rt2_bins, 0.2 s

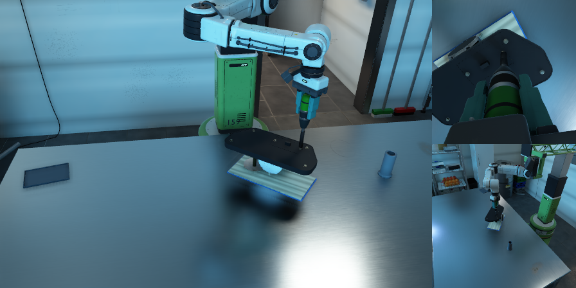R 733 66 271, 0 0 -100, 87 49 0, 36. Base. Camera 1739 -353 844, -83 12 -55, 14 99 0

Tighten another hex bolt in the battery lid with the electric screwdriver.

0 128 127 126 128 128 128 255 128 128 128
